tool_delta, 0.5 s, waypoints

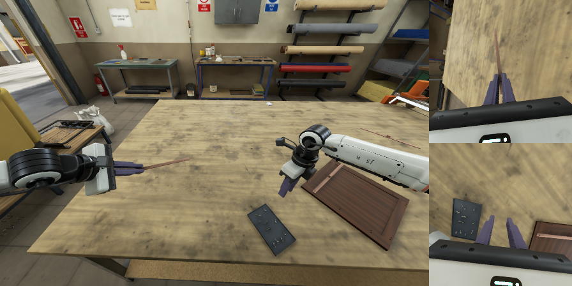R 280 496 322, 0 100 0, 84 0 54, 34. L -276 399 348, 25 73 63, 30 56 -77, 8. Base. Camera 1330, 0 62 78, 100 0 0

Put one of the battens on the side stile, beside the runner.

R481510500500500504500 L518498510498502503492 B500500633
